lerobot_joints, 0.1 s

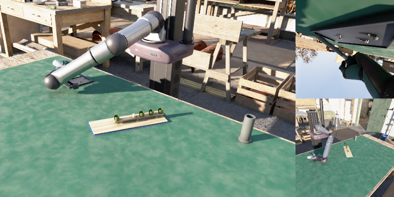R joints -9 98 -56 57 -9 100 -34, 397 -266 102, -78 -23 58, -35 -61 -71, 0, tips 34 65 102, 20 38 68, 5 37 67, -9 32 63, -22 31 61. Torso joints 652. Base. Camera 1290 919 604, -71 -54 -44, -62 78 5
{"j1.pos": -8.9, "j2.pos": 98.1, "j3.pos": -56.4, "j4.pos": 56.9, "j5.pos": -8.8, "j6.pos": 99.6, "j7.pos": -33.9, "grip.pos": 0, "thumb_x.pos": 34.5, "thumb_y.pos": 65.2, "thumb_z.pos": 101.8, "index_x.pos": 19.9, "index_y.pos": 38.2, "index_z.pos": 67.6, "middle_x.pos": 5.4, "middle_y.pos": 36.9, "middle_z.pos": 67.4, "ring_x.pos": -9.4, "ring_y.pos": 31.9, "ring_z.pos": 63.5, "little_x.pos": -21.9, "little_y.pos": 31.0, "little_z.pos": 60.6, "t1.pos": 652.1, "forward.pos": 0.0, "left.pos": 0.0, "turn_left.pos": 0.0}

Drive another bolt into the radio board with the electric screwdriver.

{"j1.pos": -9.1, "j2.pos": 97.5, "j3.pos": -56.5, "j4.pos": 57.5, "j5.pos": -8.9, "j6.pos": 99.3, "j7.pos": -34.0, "grip.pos": 0, "thumb_x.pos": 33.5, "thumb_y.pos": 67.9, "thumb_z.pos": 100.2, "index_x.pos": 21.0, "index_y.pos": 45.3, "index_z.pos": 55.7, "middle_x.pos": 5.4, "middle_y.pos": 45.0, "middle_z.pos": 55.6, "ring_x.pos": -10.8, "ring_y.pos": 41.9, "ring_z.pos": 55.4, "little_x.pos": -21.5, "little_y.pos": 39.8, "little_z.pos": 49.1, "t1.pos": 652.2, "forward.pos": 0.0, "left.pos": 0.1, "turn_left.pos": 0.0}
